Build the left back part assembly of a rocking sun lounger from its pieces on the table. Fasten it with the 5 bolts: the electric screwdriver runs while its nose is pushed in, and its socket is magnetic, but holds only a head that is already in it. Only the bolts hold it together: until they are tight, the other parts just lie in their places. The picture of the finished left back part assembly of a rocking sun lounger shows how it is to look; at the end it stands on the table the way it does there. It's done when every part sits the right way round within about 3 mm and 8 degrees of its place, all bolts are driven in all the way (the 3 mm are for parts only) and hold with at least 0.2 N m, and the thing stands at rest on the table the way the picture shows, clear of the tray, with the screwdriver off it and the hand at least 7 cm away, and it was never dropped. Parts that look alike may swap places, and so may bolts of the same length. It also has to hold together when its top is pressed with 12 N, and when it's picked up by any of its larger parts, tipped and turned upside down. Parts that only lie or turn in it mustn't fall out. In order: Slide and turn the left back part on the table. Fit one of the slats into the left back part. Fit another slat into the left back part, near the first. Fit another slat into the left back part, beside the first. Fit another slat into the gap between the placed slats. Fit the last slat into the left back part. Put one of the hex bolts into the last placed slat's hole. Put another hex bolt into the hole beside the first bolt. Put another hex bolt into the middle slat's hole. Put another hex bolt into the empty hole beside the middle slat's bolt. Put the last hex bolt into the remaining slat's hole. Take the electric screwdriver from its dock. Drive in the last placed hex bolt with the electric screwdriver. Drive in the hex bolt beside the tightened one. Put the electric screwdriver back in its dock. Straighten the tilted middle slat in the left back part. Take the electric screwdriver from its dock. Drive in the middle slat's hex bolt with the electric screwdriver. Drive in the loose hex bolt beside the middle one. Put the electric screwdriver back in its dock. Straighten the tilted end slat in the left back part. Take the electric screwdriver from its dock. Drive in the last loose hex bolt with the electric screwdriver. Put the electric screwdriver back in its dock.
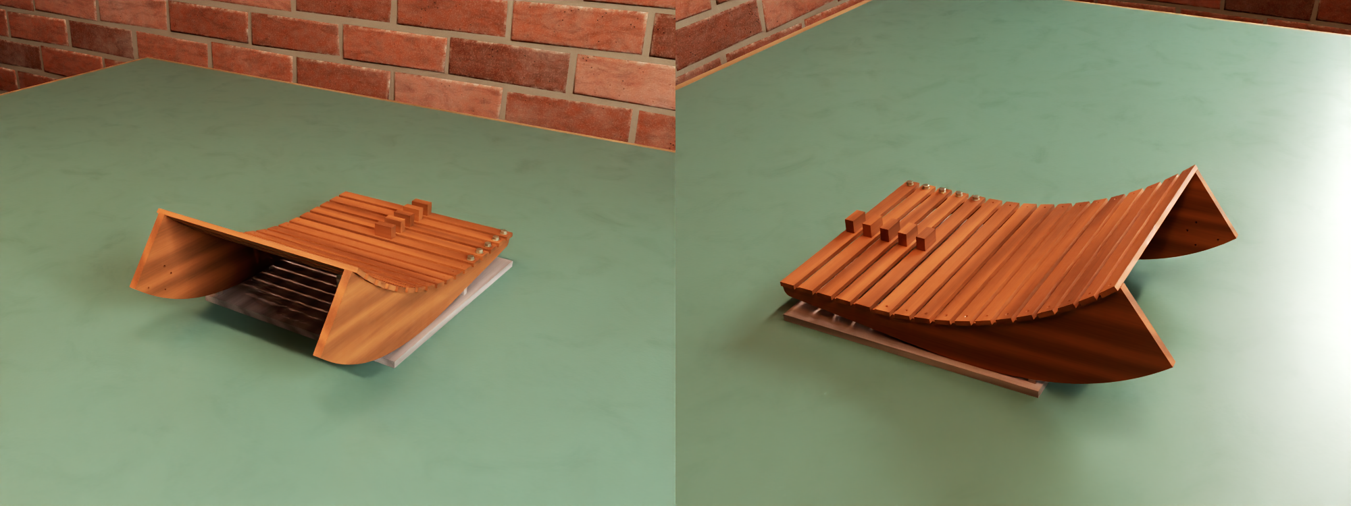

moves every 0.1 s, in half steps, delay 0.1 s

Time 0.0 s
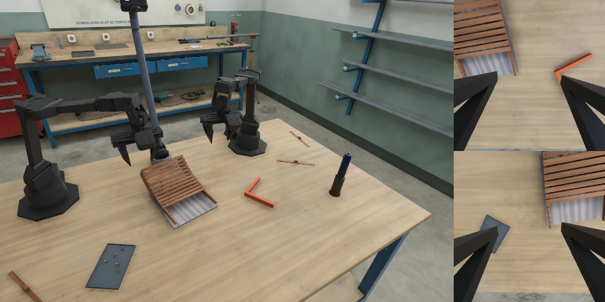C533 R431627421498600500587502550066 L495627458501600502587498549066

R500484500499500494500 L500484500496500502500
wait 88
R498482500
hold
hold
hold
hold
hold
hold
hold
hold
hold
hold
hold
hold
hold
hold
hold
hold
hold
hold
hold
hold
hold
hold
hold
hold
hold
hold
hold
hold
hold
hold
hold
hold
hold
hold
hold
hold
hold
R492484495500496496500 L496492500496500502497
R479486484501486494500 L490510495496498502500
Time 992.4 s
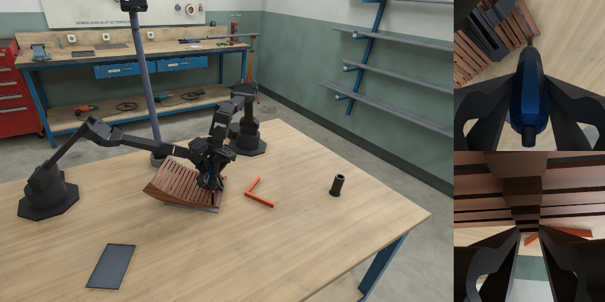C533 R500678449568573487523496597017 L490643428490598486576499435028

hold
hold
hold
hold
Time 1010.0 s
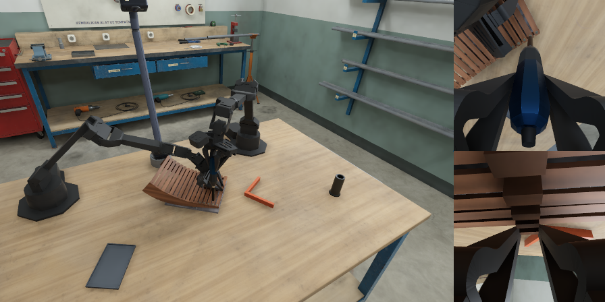C533 R500678449567573487523496597017 L490638429490598485576498435028

R512448503501500490513
hold
hold
hold
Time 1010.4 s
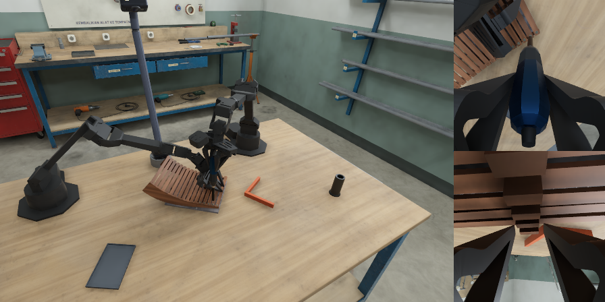C533 R500678449567573487523496597030 L490638429490598485576498435028

hold
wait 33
R512448503
R512428503 L500448498492500503500
R512406501501500488500 L508438497494496503500
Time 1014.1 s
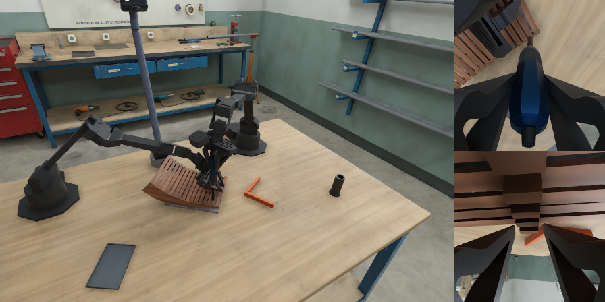C533 R500678449567573487523496597030 L490638429490598485576498435028

R501394494501498490500 L536420505494484503500
R483390487503498492500 L573416516496468504500
R450394472504500496500 L612422526498452504500
R413414457506502504504 L640420532496440502500
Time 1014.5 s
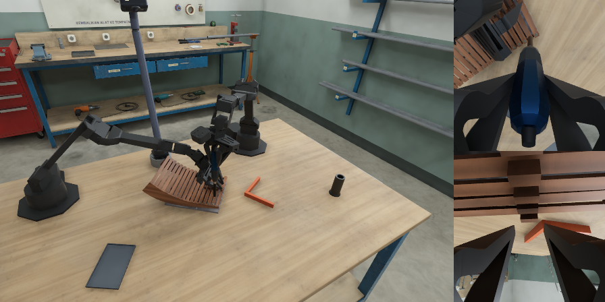C533 R499673449567573488522497598030 L492634430490599487579499439028

R388424442505504510500 L651434537498436502500
R375428437507504513500 L649448541498434500500
R369432437509504513500 L645452540498434500500
R365436438509506515508 L643452540498432498500
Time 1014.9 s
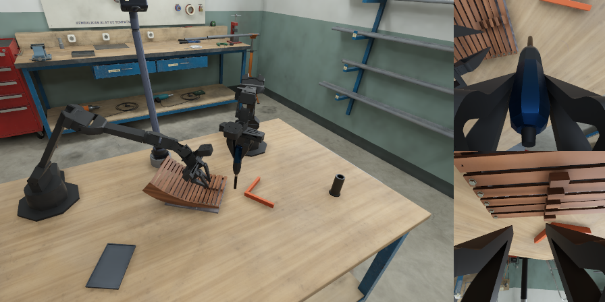C533 R481666441559580489523496597034 L517628435496599488596501473028

R363436436511506515500 L643448538496432498500
R361436436511508515508 L643446538496430498500
R359436436511510515500 L645442538492430497500
R357438438511512515505 L645440536490430497500
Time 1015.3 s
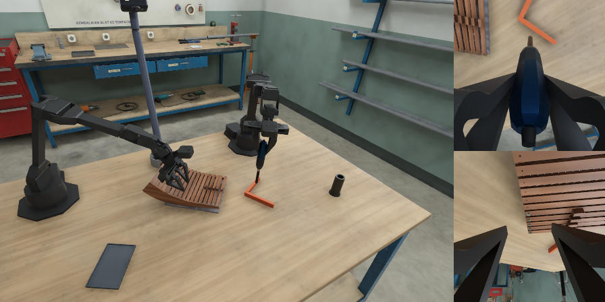C533 R462662433550586492525495597049 L536626440501599490600500505028

R357442440511512517500 L645452536492430495500
R358446442511514517500 L646466534495428494500
R359452440512516519500 L646470532493428493500
R356458442512518519500 L648472531491430493500
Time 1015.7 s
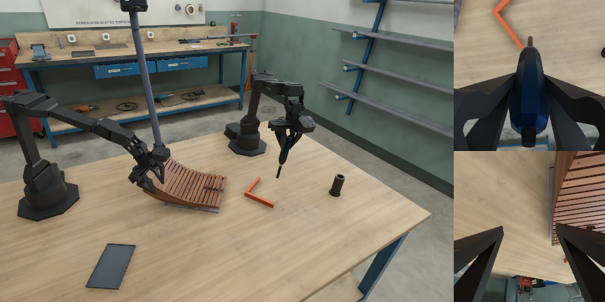C533 R437655421537593494533493594054 L561624446507600493588497547028

R354464442512520519500 L648478529491430493500
R352468441512522519505 L650478527491430491500
R354470442510526519500 L650476527489430489500
R354470442510528519500 L648472529489432489500
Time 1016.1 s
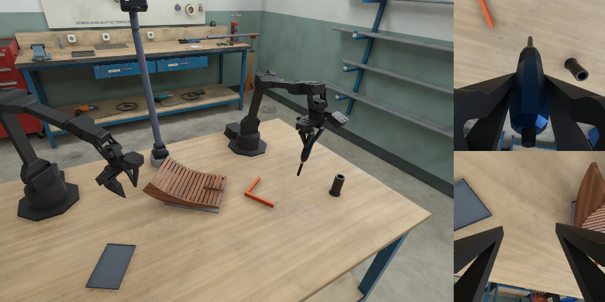C533 R415652412524597497544492589059 L583623451512599495564496577028

R354468442508530519497 L648470531487432489500
R354464442508532519500 L650468531487434489500
R356464444508534519500 L646468532487436487500
R362466446506536519500 L634468533487442487500
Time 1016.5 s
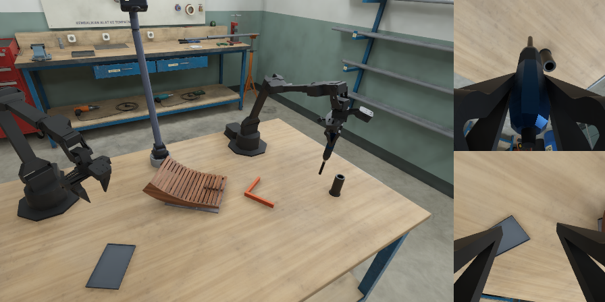C533 R393648402512599499559493580056 L606623455518598498532496595028

R385468454505530514500 L600476531487456489500
R415470463501524510500 L564486527487470489500
R448474476 L533508517
R475480486498508500500 L513528507
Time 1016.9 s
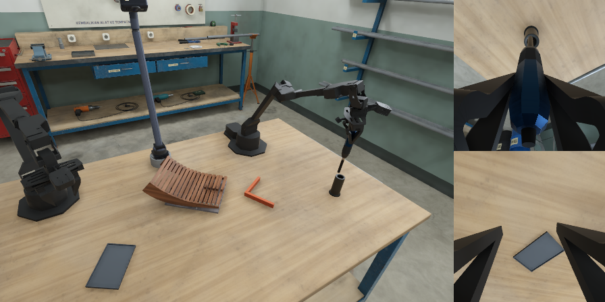C533 R375645395503600502572497569056 L621624460522598499509499600028

L503532506
L501532506
L501528506
L501522506491500493500
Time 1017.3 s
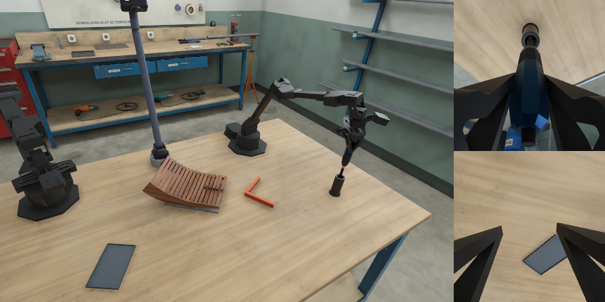C533 R373645394502600502573497568056 L623634460522598500508498600028

L501500506
L504480504
L504464504
hold
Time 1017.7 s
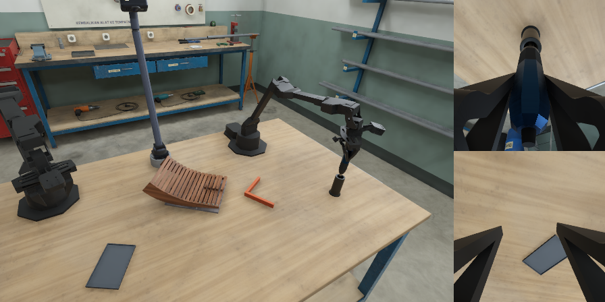C533 R373645394502600502573497568056 L623643460522598500509498600028

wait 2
L501456506
L503462506
L503466506
L503472506493498491500
